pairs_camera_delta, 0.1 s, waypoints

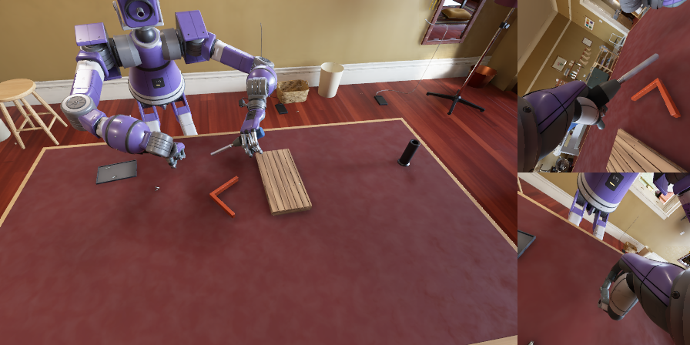R -331 -31 1059, -1 69 72, 5 -72 69, 0, tips 18 41 105, 19 54 107, 7 45 63, -10 43 56. L -11 -76 922, 27 91 33, 45 -42 79, 0, tips 19 -67 114, 22 -74 125, 5 -42 121, -13 -61 121. Base. Camera 789, 2 -68 -73

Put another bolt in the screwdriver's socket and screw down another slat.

R: position x=-1 y=+3 z=-6 rotation rx=-0.2 ry=+12.2 rz=+12.5 thumb thumb_x=+1 thumb_y=+4 thumb_z=-2 index index_x=+1 index_y=-4 index_z=-2 middle middle_x=+0 middle_y=+0 middle_z=+1 ring ring_x=-1 ring_y=+0 ring_z=+0 | L: position x=-1 y=-1 z=-1 rotation rx=+0.0 ry=-0.5 rz=-0.2 thumb thumb_x=+2 thumb_y=-27 thumb_z=-22 index index_x=-1 index_y=+9 index_z=-1 middle middle_x=+0 middle_y=+7 middle_z=-4 | base forward=+0 left=+0 turn_left=+0.0
